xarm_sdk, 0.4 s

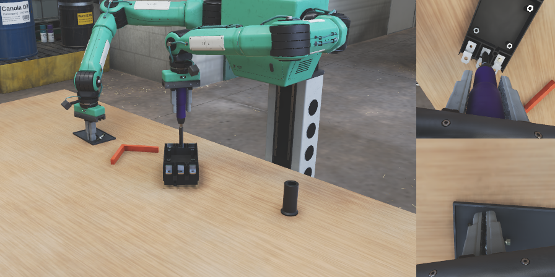R 567 -405 776, 0 0 -100, 16 -99 0, 4. L 491 -15 959, 0 0 -100, 87 -50 0, 35. Camera 1588 1117 1479, -68 -63 -37, -68 73 1
right.set_servo_cartesian([567.3, -404.7, 776.2, -179.8, 0.1, 8.9])
right.set_gripper_position(29)
left.set_servo_cartesian([491.3, -14.8, 959.2, -180.0, 0.1, 60.0])
left.set_gripper_position(267)

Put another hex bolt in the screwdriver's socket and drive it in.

right.set_servo_cartesian([566.6, -404.1, 795.0, -179.7, 0.1, 8.9])
right.set_gripper_position(0)
left.set_servo_cartesian([489.9, -16.3, 958.7, -180.0, -0.2, 59.9])
left.set_gripper_position(3)
